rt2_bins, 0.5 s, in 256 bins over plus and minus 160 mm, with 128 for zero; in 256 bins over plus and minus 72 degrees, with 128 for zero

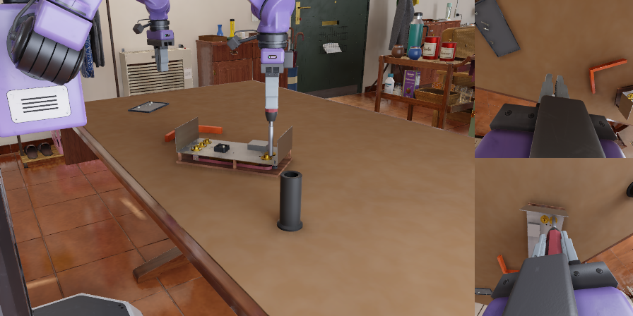R 524 -263 932, 0 1 -100, -54 -84 0, 28. L 470 330 943, 0 -1 -100, 20 -98 1, 9. Base. Camera -7 -1072 1155, 45 82 -35, 88 -48 -2

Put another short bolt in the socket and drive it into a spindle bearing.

0 128 128 116 128 128 128 255 128 128 128 128 128 128 229 128 128 128
